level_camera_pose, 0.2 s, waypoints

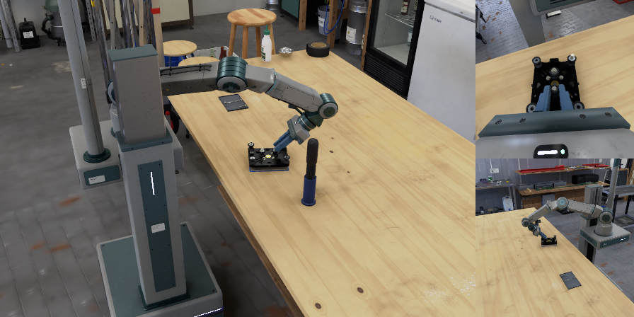R 132 935 1547, -72 69 -4, -7 -1 100, 17. Base. Camera 1006, -1 54 84, 100 1 0
R533734637428569496493499600017 B500500500

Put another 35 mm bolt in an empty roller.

R532725637
